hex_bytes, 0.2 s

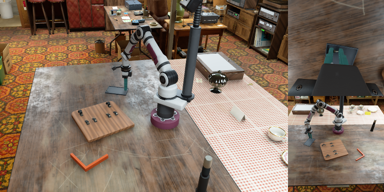R -100 909 1579, 0 100 0, -9 0 -100, 15. Camera 932, 2 52 85, 100 -3 0

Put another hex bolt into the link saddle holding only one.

8008047B8800800800E88
